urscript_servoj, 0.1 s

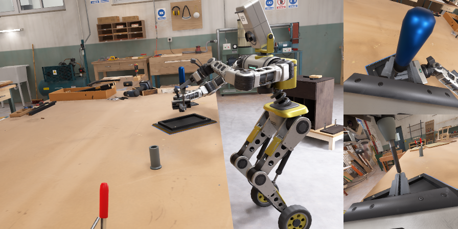R joints 49 32 -56 71 -33 55 -93, 531 -29 97, 8 100 -1, 100 -8 0, 3. L joints 87 26 -78 111 -139 71 64, 531 -20 227, 77 -36 -52, -42 -91 0, 34. Torso joints 295. Base. Camera 937 1622 521, -19 -95 -26, -97 22 -8
servoj([0.8629, 0.5545, -0.9821, 1.2381, -0.5843, 0.9653, -1.6223]) # right
rq_move(249) # right
servoj([1.5263, 0.4525, -1.3578, 1.9387, -2.4332, 1.2444, 1.1130]) # left
rq_move(175) # left
set_torso([0.295])
set_base([0.000, 0.000, 0.0000])

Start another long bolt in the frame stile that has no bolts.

servoj([0.8591, 0.5529, -0.9754, 1.2406, -0.5761, 0.9667, -1.6274]) # right
rq_move(242) # right
servoj([1.5190, 0.4519, -1.3621, 1.9351, -2.4306, 1.2419, 1.1130]) # left
rq_move(198) # left
set_base([0.000, 0.000, -0.0002])
